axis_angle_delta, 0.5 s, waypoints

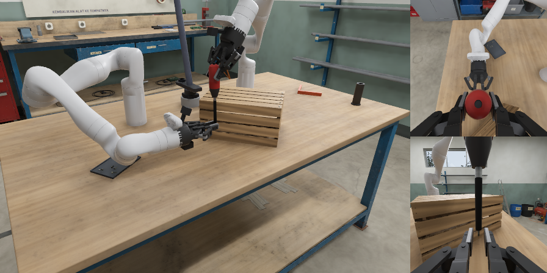R 480 -223 108, 0 100 0, 100 0 0, 19. L 479 -205 299, 0 -56 -83, -100 1 -1, 37. Camera 1245 -787 534, -73 52 -44, 58 82 0

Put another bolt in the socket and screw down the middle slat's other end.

right position: -2.0 -10.3 1.1; rotation: -0.94 0.26 -0.21 20.0
left position: -5.2 4.3 6.7; rotation: -0.92 0.11 -0.37 3.6; gripper: 2.7
